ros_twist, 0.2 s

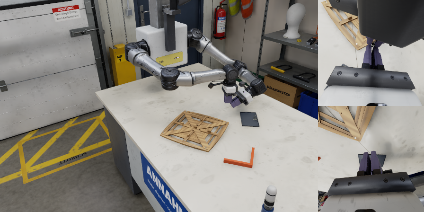R 548 104 134, -1 0 -100, -89 45 1, 6. L 560 135 105, -25 -83 -50, -96 29 1, 4. Base. Camera 1524 -851 896, -77 40 -51, 49 87 -6

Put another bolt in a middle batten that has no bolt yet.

right_twist: {linear: {x: 0.000, y: 0.000, z: 0.000}, angular: {x: 0.00, y: 0.00, z: 0.00}}
right_gripper: {position: 0.000}
left_twist: {linear: {x: 0.000, y: 0.000, z: 0.000}, angular: {x: 0.00, y: 0.00, z: 0.00}}
left_gripper: {position: 0.012}
cmd_vel: {linear: {x: 0.000, y: 0.000}, angular: {z: 0.00}}
